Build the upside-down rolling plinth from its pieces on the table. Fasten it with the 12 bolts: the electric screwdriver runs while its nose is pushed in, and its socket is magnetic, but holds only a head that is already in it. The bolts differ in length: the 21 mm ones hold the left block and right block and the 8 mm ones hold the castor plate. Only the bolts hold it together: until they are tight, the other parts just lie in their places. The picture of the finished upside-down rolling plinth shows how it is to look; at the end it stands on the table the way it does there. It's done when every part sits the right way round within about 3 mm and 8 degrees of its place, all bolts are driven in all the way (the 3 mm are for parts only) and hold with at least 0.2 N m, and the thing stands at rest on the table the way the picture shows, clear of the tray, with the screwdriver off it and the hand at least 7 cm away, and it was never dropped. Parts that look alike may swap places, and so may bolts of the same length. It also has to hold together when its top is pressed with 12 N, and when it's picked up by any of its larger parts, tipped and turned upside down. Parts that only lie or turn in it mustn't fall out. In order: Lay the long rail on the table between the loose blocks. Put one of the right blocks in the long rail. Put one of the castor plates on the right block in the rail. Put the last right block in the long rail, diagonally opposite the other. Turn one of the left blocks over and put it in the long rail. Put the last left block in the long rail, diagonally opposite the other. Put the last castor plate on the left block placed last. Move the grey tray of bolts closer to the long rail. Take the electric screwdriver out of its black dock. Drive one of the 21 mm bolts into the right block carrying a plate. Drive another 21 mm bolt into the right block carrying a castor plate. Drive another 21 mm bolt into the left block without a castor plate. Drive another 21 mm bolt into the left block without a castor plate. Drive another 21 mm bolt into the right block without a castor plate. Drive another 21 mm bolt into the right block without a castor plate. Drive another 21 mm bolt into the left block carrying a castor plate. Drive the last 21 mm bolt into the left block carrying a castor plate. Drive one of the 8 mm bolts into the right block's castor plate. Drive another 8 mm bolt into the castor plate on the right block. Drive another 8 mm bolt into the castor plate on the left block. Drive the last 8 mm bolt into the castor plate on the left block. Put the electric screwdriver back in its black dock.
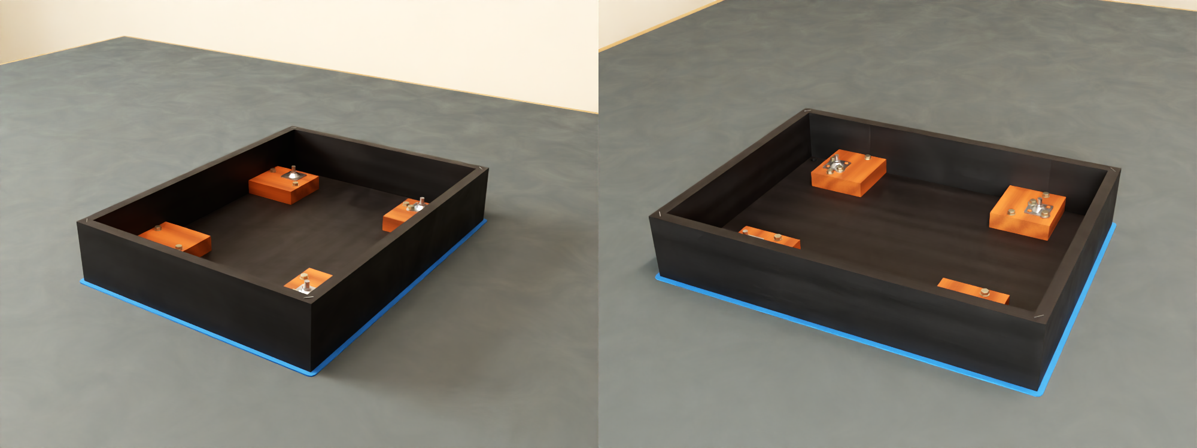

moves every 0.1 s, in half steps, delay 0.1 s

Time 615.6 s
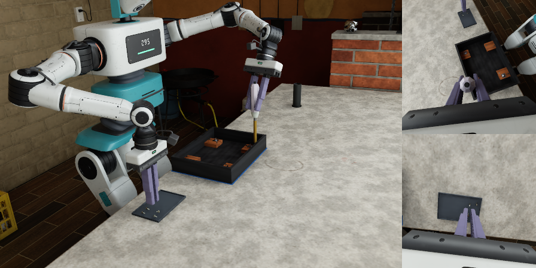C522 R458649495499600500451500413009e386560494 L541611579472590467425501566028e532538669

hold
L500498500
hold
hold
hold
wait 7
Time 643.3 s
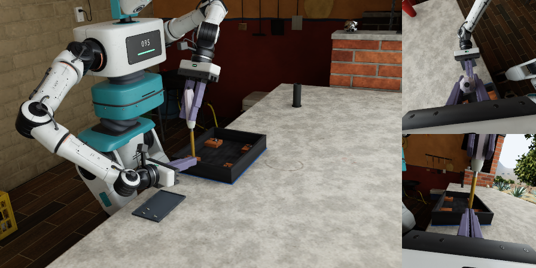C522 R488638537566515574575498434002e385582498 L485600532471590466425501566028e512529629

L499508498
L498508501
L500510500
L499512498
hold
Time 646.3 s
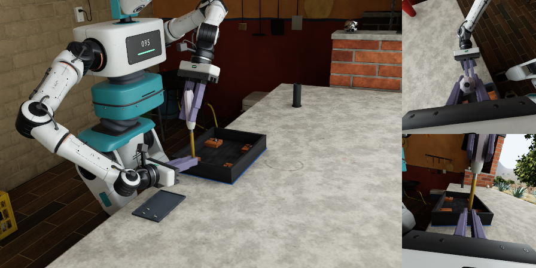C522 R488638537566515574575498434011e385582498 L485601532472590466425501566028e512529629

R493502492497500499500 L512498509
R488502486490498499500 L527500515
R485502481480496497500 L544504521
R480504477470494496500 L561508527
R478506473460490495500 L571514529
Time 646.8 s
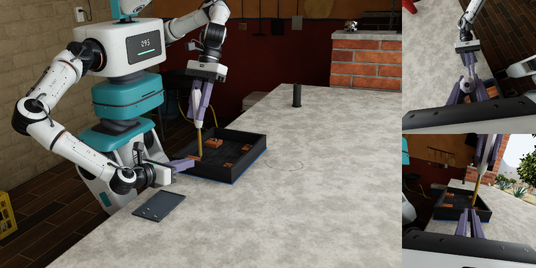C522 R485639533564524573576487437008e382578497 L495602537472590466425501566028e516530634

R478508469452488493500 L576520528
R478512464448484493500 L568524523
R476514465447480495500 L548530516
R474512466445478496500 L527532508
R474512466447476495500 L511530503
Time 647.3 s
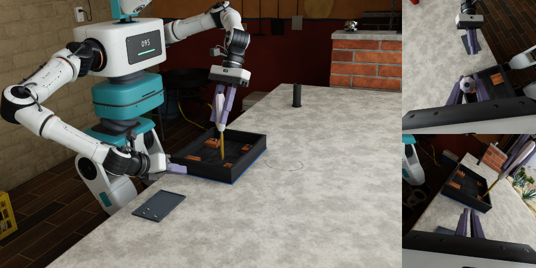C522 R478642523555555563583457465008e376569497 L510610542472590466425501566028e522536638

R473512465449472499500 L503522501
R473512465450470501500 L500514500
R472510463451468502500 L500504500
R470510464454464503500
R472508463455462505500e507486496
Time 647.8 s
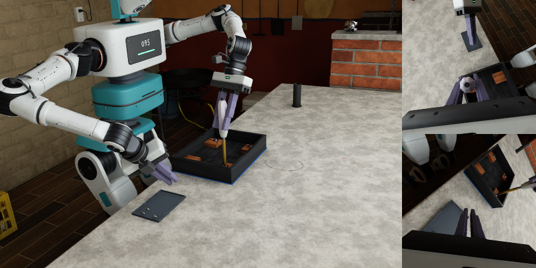C522 R471645513539581544586451513008e374565497 L510613543472590466425501566028e522538638

R474508462457462508500
R472508463458460510500
R470508464460458511500
R470504464462458514500
R471502461464458518500
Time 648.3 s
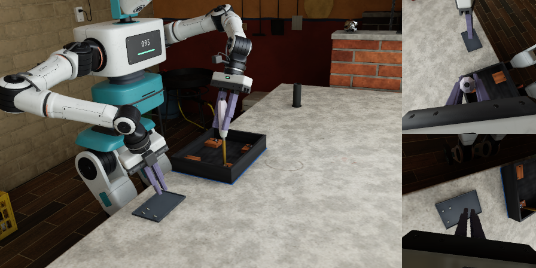C522 R463647502518597519575474561008e378563495 L510613542472590466425501566028e522538638

R475506464470460517500
R478510469476466514500
R482510476482474513500
R488510486487482510500
R493510492491490505500
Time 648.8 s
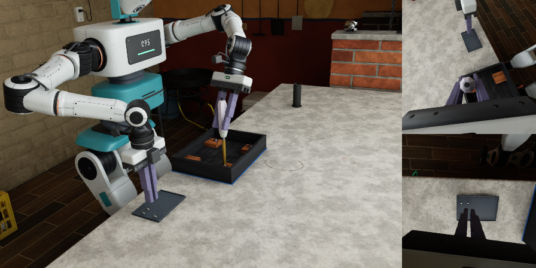C522 R458649494502600501555498584008e383564494 L510613542472590466425501566028e522538638

R496508497
R498504501
hold
hold
hold
hold
hold
R500500500
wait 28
L499502503
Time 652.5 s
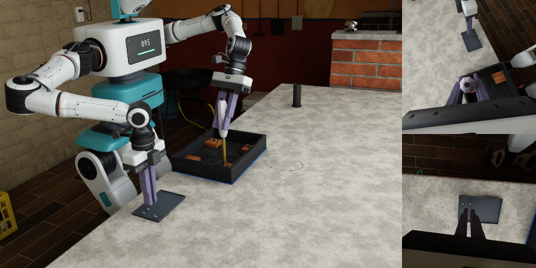C522 R457650494501600499554500584008e383564494 L510613542472590466425501566028e522538638

L499506503
L499508503
L498508501
L498506501
L500504500
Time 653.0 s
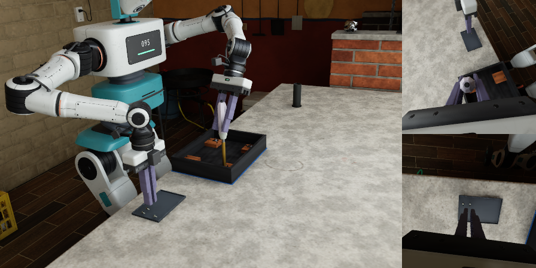C522 R457650494501600499554500584008e383564494 L510616543472590466425501566028e522539638

hold
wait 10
L499500498
L500502500
L500504500
hold
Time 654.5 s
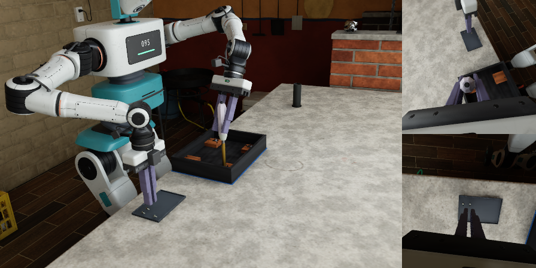C522 R457650494502600499554500584008e383564494 L510616543472590466425501566028e522539638

L500506500
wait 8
L501500502
L503498501
L502494499
L501488497
L499486498
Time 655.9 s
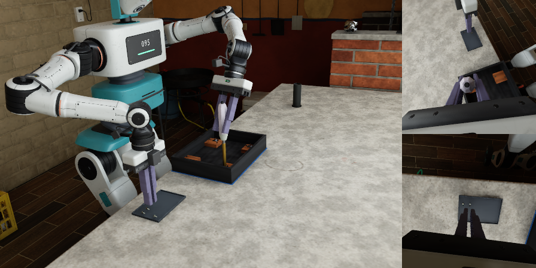C522 R457650494501600499554500584008e383564494 L510616543472590466425501566028e522539638

L500490500
L498494501
hold
L500498500
hold
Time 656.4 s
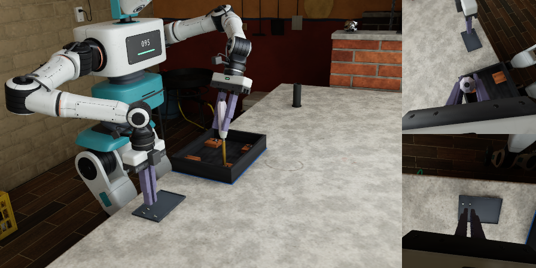C522 R457650494502600499554500584008e383564494 L510614543472590466425501566028e522538638

hold
hold
hold
hold
hold
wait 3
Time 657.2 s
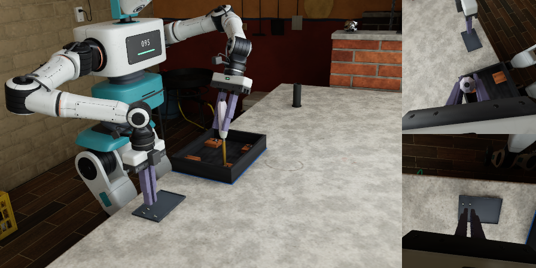C522 R457650494501600499554500584008e383564494 L510614542472590466425501566028e522538638

hold
hold
hold
hold
hold
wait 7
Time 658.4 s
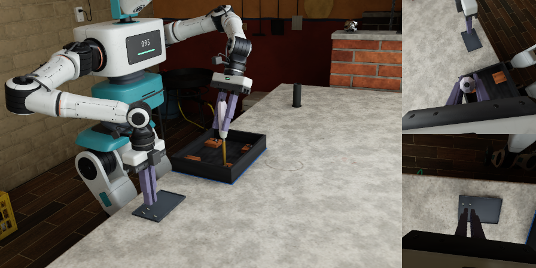C522 R457650494501600499554500584008e383564494 L510614542472590466425501566028e522538638

hold
hold
hold
hold
hold
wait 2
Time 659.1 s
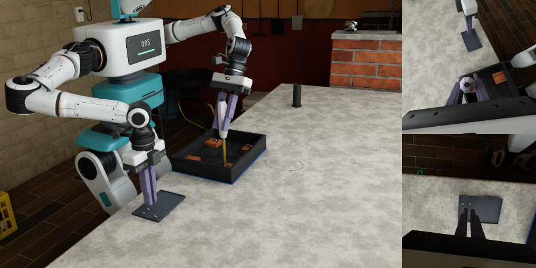C522 R457650494501600499554500584008e383564494 L510614542472590466425501566028e522538638

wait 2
L498500501
hold
L501504502
L501506502
L501504502
L501502502
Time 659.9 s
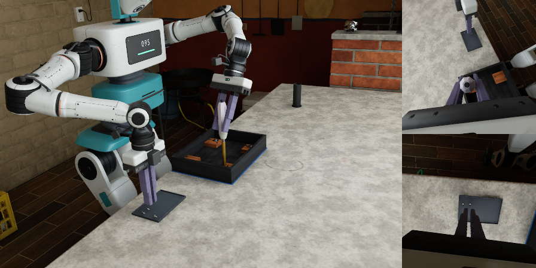C522 R457650494501600499554500584008e383564494 L510615543472590466425501566028e522539638

hold
hold
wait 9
L500500500
L500504500
L500506500
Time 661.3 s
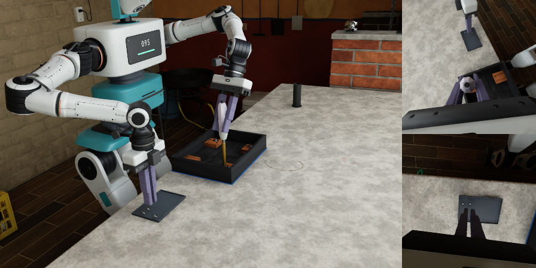C522 R457650494502600499554500584008e383564494 L510616543472590466425501566028e522539638

hold
L500500500
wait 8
L500500500
hold
hold
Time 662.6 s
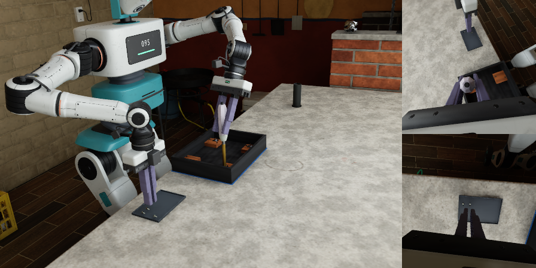C522 R457650494501600499554500584008e383564494 L510617543472590466425501566028e522540638

hold
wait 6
L498500501
hold
hold
hold
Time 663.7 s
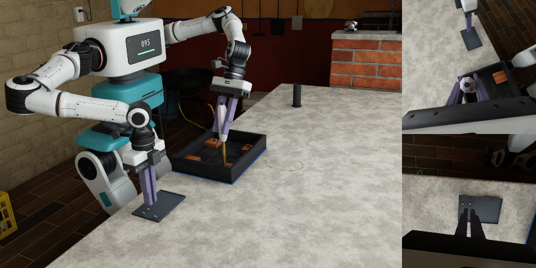C522 R457650494501600499554500584008e383564494 L510617543472590466425501566028e522540638

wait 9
R500506500
R498512501
R497518502 L498502501
R497520502 L498504501
R497520502 L500506500
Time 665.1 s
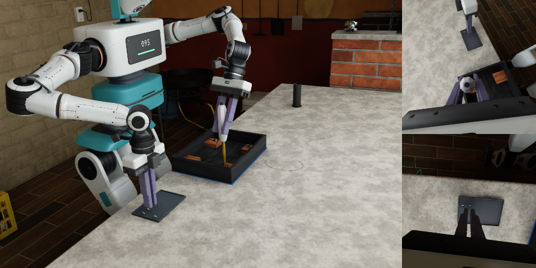C522 R457653494501600500554500584008e383565494 L510617543473590466425502566028e522540638

R498520501 L500510500
R502514499 L498512501
R502508499 L498512501
R502504499 L498510501
hold
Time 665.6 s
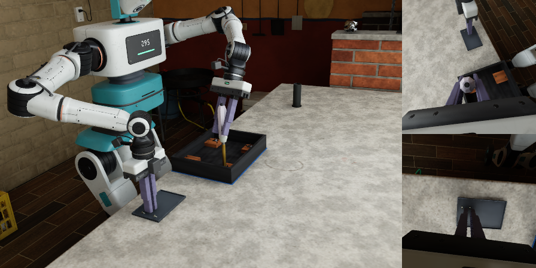C522 R457657494502600499554500584008e384566494 L510618543472590466425502566028e522540638

R500502500
R500500500501500502503
R500500500501500502503
R500500500500500500503
R499500498500500500503
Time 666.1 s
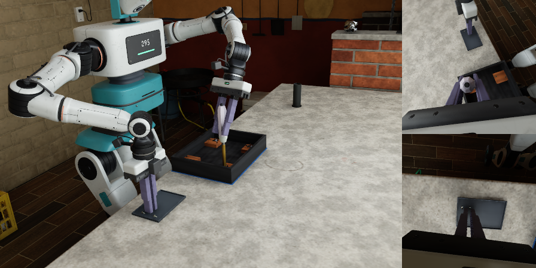C522 R457657494501600500554500584011e384566494 L510618543472590466425502566028e522540638

R499500498500500500496 L498510501
hold
L499510498
hold
L498510501
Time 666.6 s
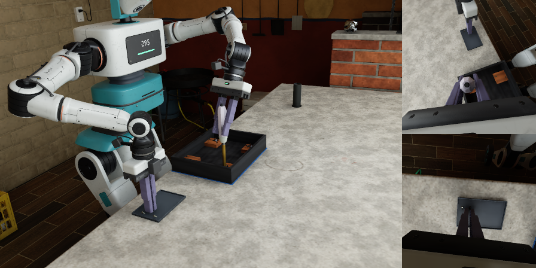C522 R457657494501600500554500584005e384566494 L510618543472590467425501566028e522540638

R501502502
R499500503
R497500504 L500510500
R497502502
R498506501
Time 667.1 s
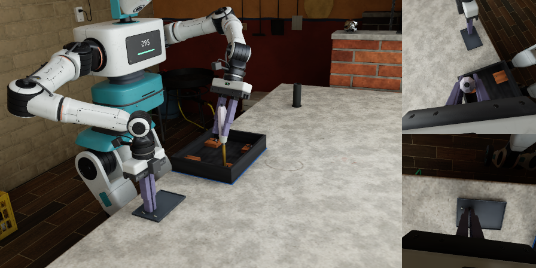C522 R456657495501600500554500584005e384566495 L510619543472590466425501566028e522541638

R500506500 L497510499
R500504500
hold
hold
R500502500500500500495
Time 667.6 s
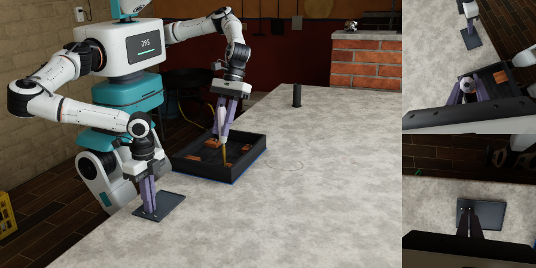C522 R456657495501600500554500584005e384567495 L510619543473590466425502566028e522540638

L498510501
hold
hold
hold
hold
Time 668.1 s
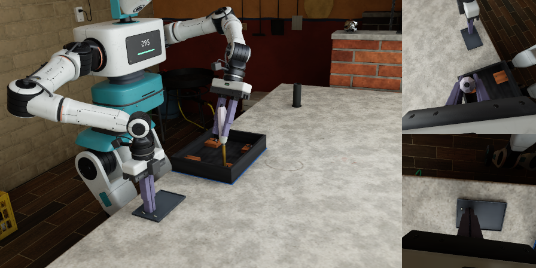C522 R456657495501600499554500584002e384567495 L510619543473590466424502565028e522540638

hold
L497510499
hold
hold
hold
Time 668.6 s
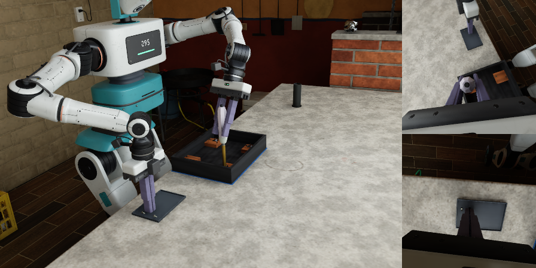C522 R456657495501600499554500584002e384567495 L510619543473590466425502566028e522541638

L498510501
L500510500
hold
hold
hold
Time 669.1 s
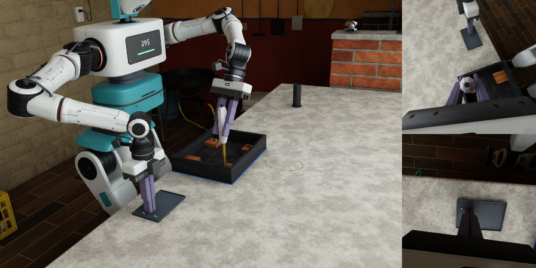C522 R456657495501600499554500584002e384567495 L510619543472590466425501566028e522541638

hold
hold
hold
hold
hold
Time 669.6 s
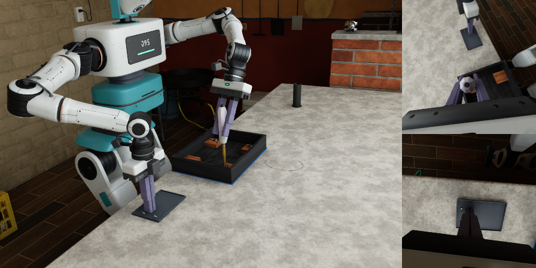C522 R456657495501600499554500584002e384567495 L510619543472590466425501566028e522541638

hold
hold
R502500499
R502496499
R503488501
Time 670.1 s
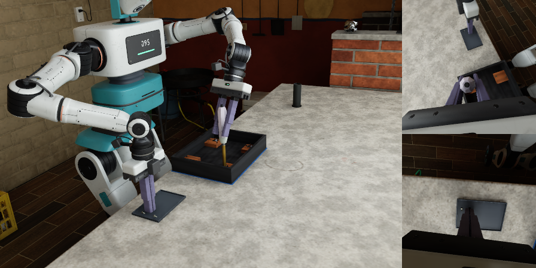C522 R456657495501600500554500584002e384566495 L510619543472590466425501566028e522541638

R504482503502502499500
R506480506505508497500
R509478511508512493500
R513480518513518490500
R517484522519526489500
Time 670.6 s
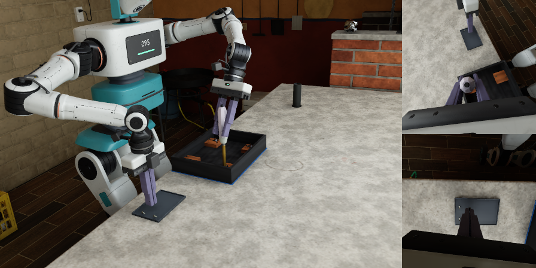C522 R458651498506600505561492579002e381565495 L510619543472590466425501566028e522541638

R521490525524532486500
R523492528526534485500
R523494528529534486500
R526492529530534488500
R526492529531534490500
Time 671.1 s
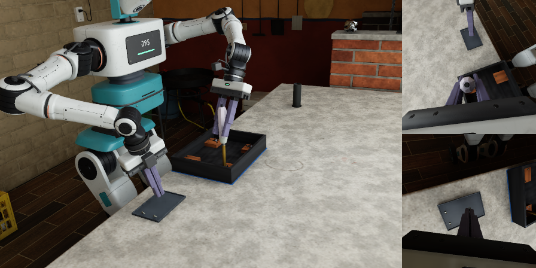C522 R464649506523594526580467550002e376564496 L510619543472590466425501566028e522541638

R523492528532534491500
R520492528535532492500
R523492528536530494500
R525492527536530495500
R526490529536528495500
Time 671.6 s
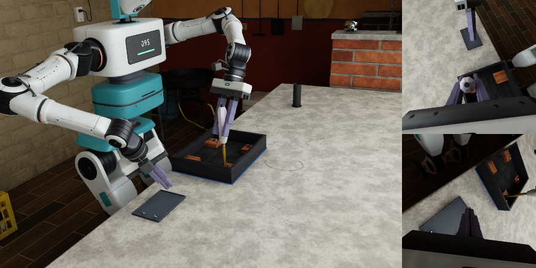C522 R470647514540580545587451510002e374565497 L510619543472590466425501566028e522541638

R524490530537526497500e502502499
R523492528538526499500 L498506501
R522490527541524500500 L498498501
R519490526542522501500 L498488501
R519486526542522501500 L498470501
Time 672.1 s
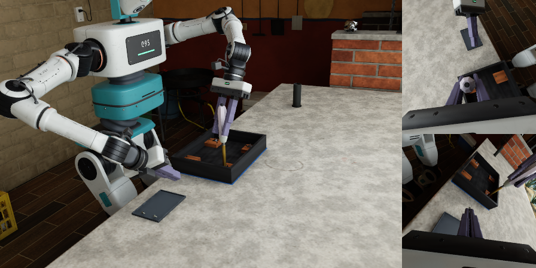C522 R477644522553559561584455471002e376568496 L510618543472590466425502566028e522540638

R519486526542520501500 L498446501
R519486526543518503500 L500434500
R520488523544516505500 L498430497
R520490523544514505500 L488434491
R519490526543512503500 L470446483
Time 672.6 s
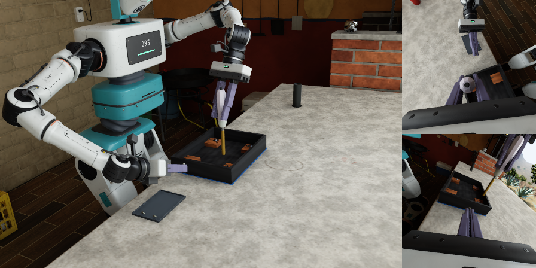C522 R482640529562534571578477442002e380574497 L509601542472590466425501566028e520532639

R519490526539508503500 L450466476e477472479
R521492525532506505500 L435482470
R519496521524504502500 L429494469
R514498517515504503500 L428502470
R511498512508502502500 L438504475
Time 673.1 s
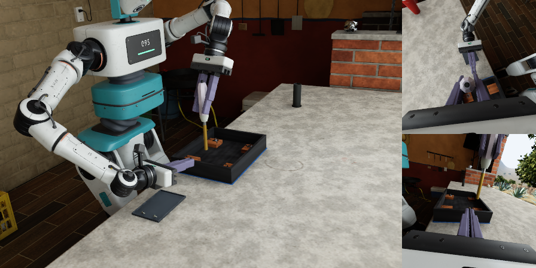C522 R487638535566516574575497434002e384581498 L491597534472590467425501566028e513527631

R507500508 L451502482
R503502505 L469502490
L486502496
hold
R500500500
